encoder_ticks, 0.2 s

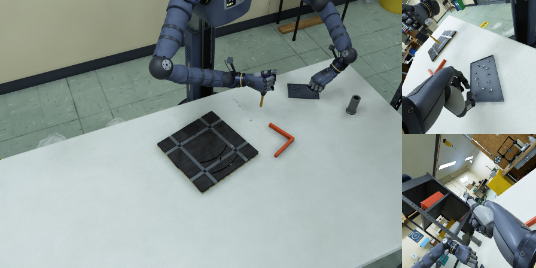R joints 55 55 -103 116 98 51 44, 478 -70 261, 27 96 12, 95 -28 15, 0, tips 66 95 80, 21 38 74, 5 33 66, -11 31 64, -29 43 73. L joints 55 35 -71 63 -76 75 84, 527 187 40, 0 -1 -100, 37 93 -1, 0, tips 18 -36 106, 18 -58 108, 7 -44 74, -10 -40 66, -21 -39 59. Torso joints 737. Base. Camera 1246 -1119 1369, -49 41 -77, 64 77 0
2672,2670,872,3365,3162,2628,2548,0,66,95,80,21,38,74,5,33,66,-11,31,64,-29,43,73,2674,2441,1240,2759,1189,2907,3006,0,18,-36,106,18,-58,108,7,-44,74,-10,-40,66,-21,-39,59,737,0,0,2048

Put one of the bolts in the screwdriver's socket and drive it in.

2673,2671,872,3367,3164,2625,2544,0,64,96,80,21,38,70,5,35,63,-12,31,62,-29,43,72,2682,2419,1223,2730,1181,2953,2924,1,18,-36,106,18,-58,108,7,-44,74,-10,-40,66,-21,-39,60,737,0,0,2048
